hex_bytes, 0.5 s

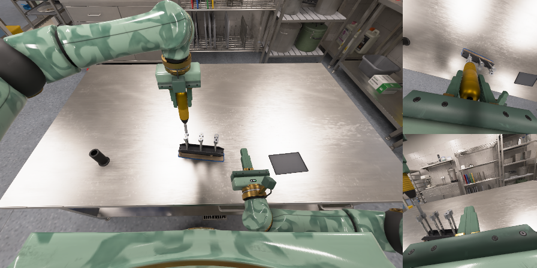R 146 482 261, -5 0 100, 100 0 5, 0. L -59 349 365, 0 100 1, 100 0 8, 33. Base. Head 0 55. Camera 1428, 0 82 57, 100 0 0

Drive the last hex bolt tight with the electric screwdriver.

800800800800800800FFF75C7F36FE804808611C84800800800800800
